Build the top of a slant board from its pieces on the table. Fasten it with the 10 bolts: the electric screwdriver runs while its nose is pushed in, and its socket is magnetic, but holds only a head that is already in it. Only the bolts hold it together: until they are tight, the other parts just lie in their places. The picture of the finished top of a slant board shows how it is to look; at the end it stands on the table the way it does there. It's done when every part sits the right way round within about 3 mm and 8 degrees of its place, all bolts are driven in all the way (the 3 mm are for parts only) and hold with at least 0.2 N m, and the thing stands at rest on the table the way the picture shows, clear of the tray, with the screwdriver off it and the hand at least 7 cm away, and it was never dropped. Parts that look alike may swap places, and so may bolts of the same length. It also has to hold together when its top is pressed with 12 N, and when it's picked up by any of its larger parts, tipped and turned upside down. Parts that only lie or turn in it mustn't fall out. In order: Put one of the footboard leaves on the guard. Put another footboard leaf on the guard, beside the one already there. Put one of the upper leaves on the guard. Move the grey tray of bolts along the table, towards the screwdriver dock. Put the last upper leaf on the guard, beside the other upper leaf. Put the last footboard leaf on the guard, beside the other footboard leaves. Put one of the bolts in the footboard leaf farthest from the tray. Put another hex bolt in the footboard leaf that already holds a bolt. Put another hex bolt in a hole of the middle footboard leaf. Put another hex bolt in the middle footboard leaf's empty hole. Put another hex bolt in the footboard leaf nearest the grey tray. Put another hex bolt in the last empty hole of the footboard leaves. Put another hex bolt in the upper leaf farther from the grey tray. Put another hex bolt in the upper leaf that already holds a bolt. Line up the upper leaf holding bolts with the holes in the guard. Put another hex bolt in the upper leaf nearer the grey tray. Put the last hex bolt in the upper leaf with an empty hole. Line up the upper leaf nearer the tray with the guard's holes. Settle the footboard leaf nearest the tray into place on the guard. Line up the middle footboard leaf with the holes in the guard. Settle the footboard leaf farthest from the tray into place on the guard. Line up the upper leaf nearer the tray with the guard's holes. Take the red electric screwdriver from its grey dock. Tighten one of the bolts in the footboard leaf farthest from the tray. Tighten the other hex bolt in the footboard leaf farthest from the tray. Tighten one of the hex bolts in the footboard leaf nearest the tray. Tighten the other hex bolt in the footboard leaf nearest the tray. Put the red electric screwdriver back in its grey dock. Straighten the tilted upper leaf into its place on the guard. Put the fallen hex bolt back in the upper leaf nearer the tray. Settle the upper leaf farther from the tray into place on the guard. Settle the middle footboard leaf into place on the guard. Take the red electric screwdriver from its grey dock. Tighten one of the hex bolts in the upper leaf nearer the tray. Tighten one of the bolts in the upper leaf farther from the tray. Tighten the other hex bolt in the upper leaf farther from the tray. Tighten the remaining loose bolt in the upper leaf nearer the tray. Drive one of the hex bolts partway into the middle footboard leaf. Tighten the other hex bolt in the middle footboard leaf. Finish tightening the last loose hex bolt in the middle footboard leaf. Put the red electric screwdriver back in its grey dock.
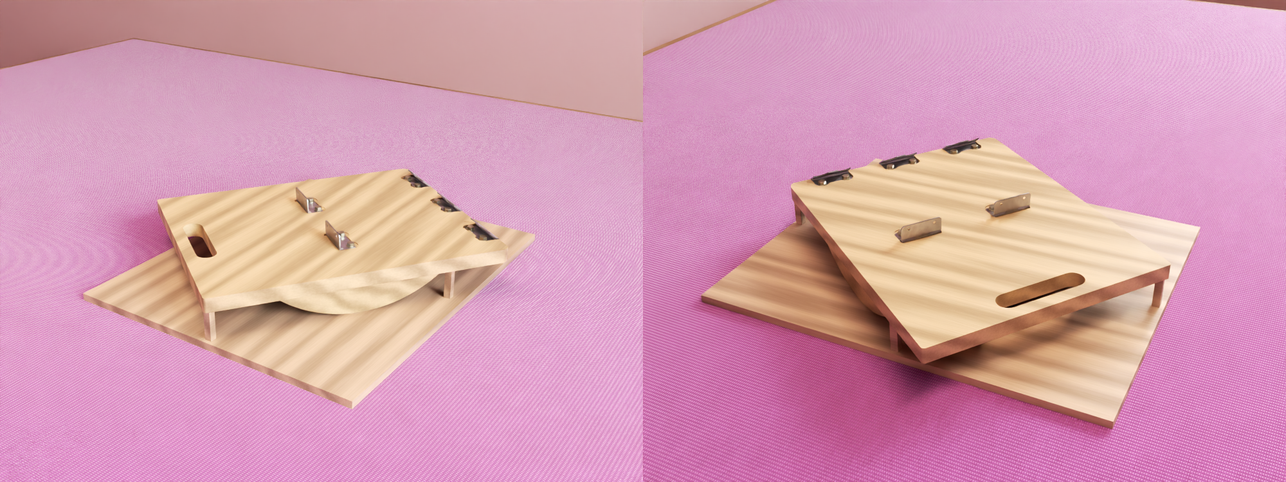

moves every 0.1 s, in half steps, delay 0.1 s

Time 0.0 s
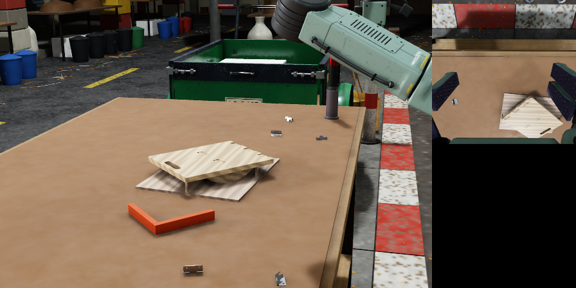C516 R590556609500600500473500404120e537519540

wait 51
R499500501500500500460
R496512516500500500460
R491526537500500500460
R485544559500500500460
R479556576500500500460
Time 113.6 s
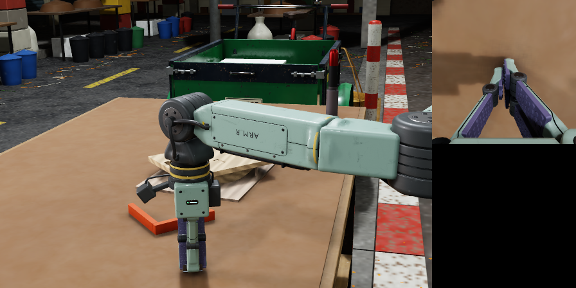C516 R485615474500600500490500600000e562555426

R500466508
R500442517500502500500
R501422527500504500500
R502426548500510500500
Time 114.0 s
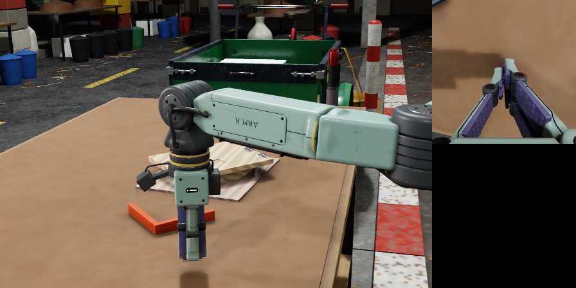C516 R485609476500600500491500600000e561552426

R503450569500518500500
R503478589499524501500
R506496600499526501500
R507502602499528501500
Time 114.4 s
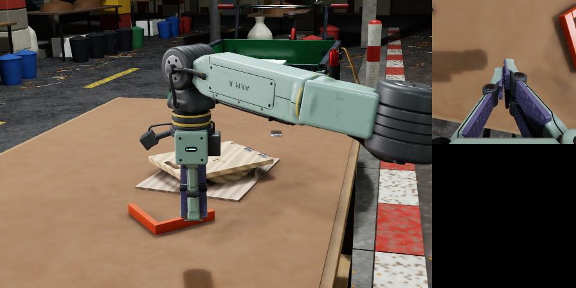C516 R486597489499600499503501600000e555545431

R510502599500528500500
R511502598501528501500
R511504601501528501500e454508547
R513504599500526503500
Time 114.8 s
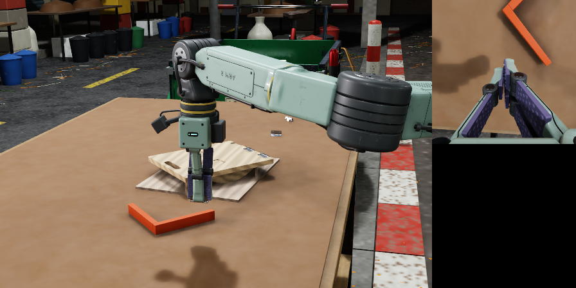C516 R488598511498600499523502597000e545544441

R513500599500526503500
R511498598501528501500
R510498599501528501500
R507500593501526501500
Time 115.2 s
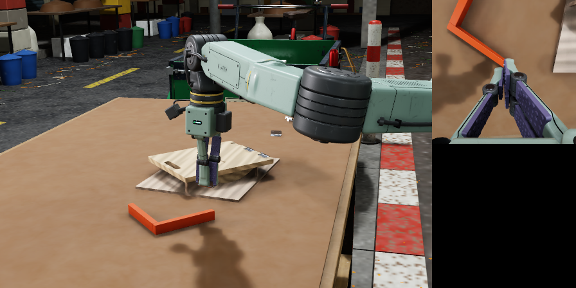C516 R491598532496600499542502591000e535545453

R504500596500528503500
R503502595500528503500
R504502599501528501500
R507498596503528503500
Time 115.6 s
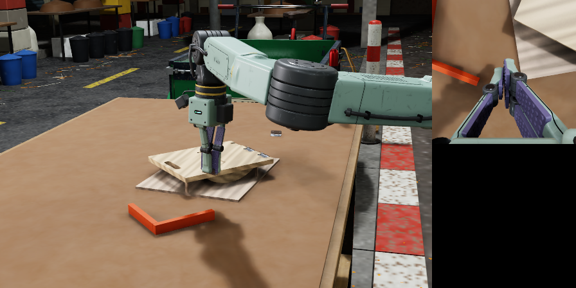C516 R492598552495600500559503581000e527544468

R507496596503528503500
R506496598501528504500
R504500596500526503500
R506502592501526501500
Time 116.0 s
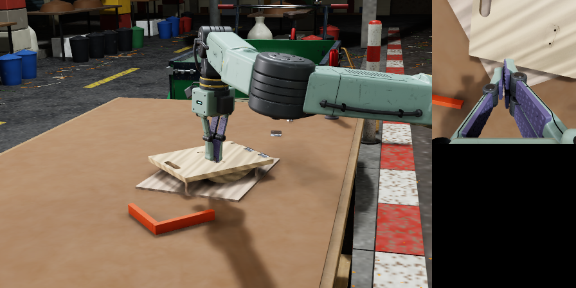C516 R493598573494600501574503567000e522544485

R510502582501524501500
R509512558503518503500e495516547
R505524528503510503500
R501524507
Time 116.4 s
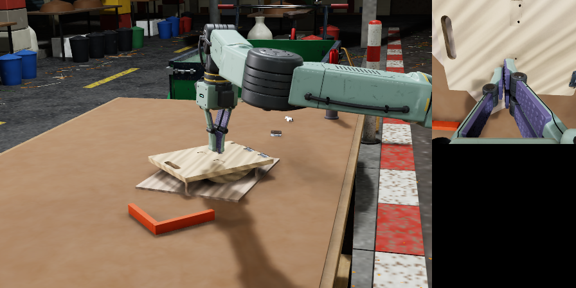C516 R495599590493600503584504553000e520545500

R500512500
hold
hold
R500500500
hold
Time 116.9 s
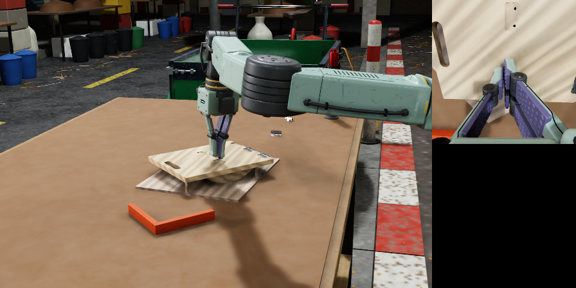C516 R495602591493600504585504552000e520547501

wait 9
R500502500
R503508500499500499500
R504514499
R504514499
R503510500
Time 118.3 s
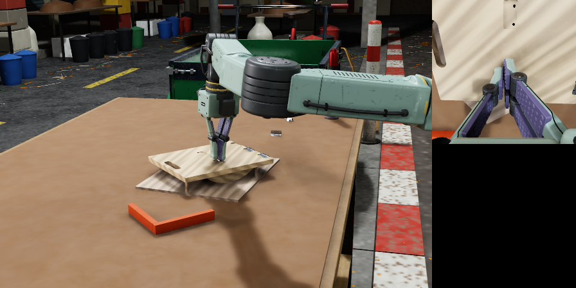C516 R496604591494600503585504552000e519548501

R503504500
R504502499
R503500497
R501500499
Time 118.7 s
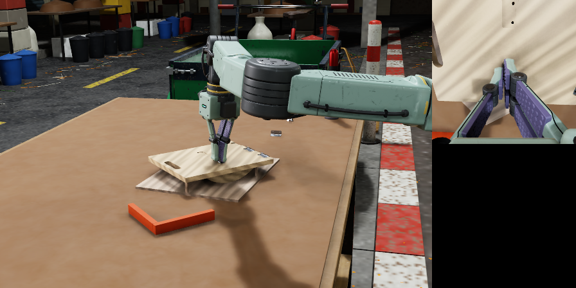C516 R496605591493600503585504552000e519548500

R503500500
R503500500
R503500500
R504500501
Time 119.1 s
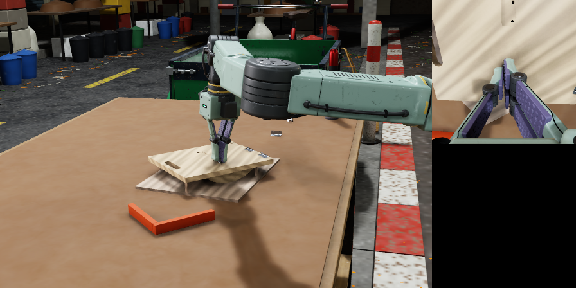C516 R496605590493600503585504552000e519548500

R504500501500500497500
R504502501
R503502500500500494500
hold
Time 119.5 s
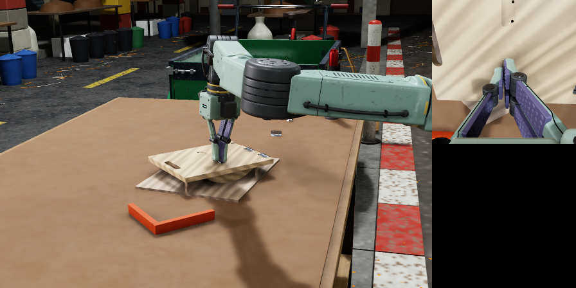C516 R496605590494600503585504552000e519548500

R504502501500502494500
R504502501499502496500
R504502501499500496500
R504504501500500494500
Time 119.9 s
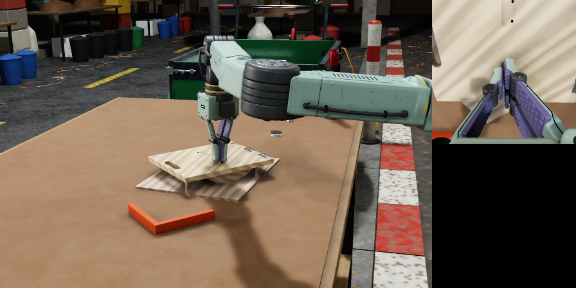C516 R496605590497600503585501552000e519549501

R504504501500500494500
R506504503500500494500
R506502503
R506502503500502494500
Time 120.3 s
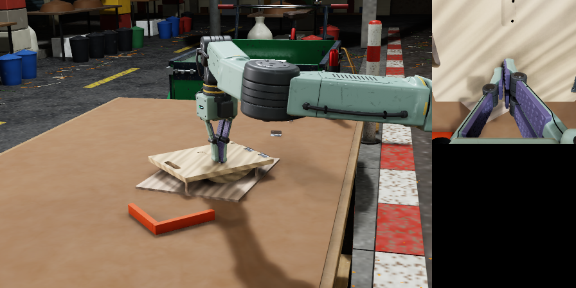C516 R496605590499600503585499552000e519549501

R504502501500502494500
R504504501500500494500
R504504501500500494500
hold
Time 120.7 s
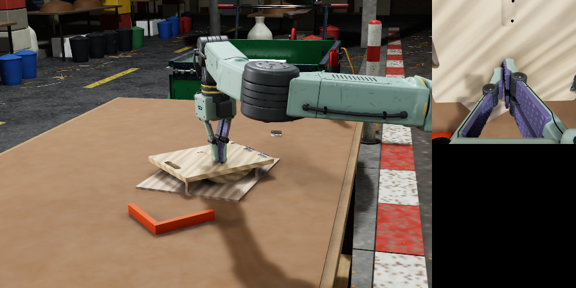C516 R496605590502600503585497552000e519550502

hold
hold
hold
hold
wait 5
